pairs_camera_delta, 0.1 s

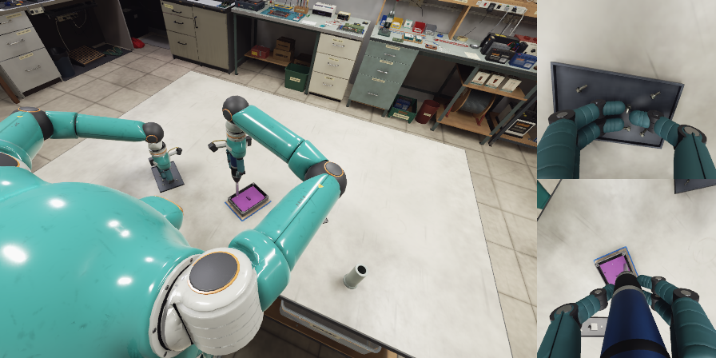R -108 -33 813, -10 64 77, -37 -74 56, 27, tips 0 -22 144, 12 22 146, -12 22 146. L -412 -1 988, -8 66 75, 60 63 -49, 4, tips 0 12 129, 12 -10 130, -12 -10 130. Base. Camera 1530, 8 -66 -74

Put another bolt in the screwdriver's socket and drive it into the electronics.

R: position x=+0 y=-1 z=-1 rotation rx=+0.1 ry=+0.0 rz=+0.1 grip=-15 thumb thumb_x=+0 thumb_y=+30 thumb_z=-14 index index_x=+0 index_y=-26 index_z=-10 middle middle_x=+0 middle_y=-25 middle_z=-11 | L: position x=+0 y=+0 z=+0 grip=-4 thumb thumb_x=+0 thumb_y=-5 thumb_z=+0 index index_x=+0 index_y=+5 index_z=+0 middle middle_x=+0 middle_y=+5 middle_z=+0 | base forward=+0 left=+0 turn_left=+0.0
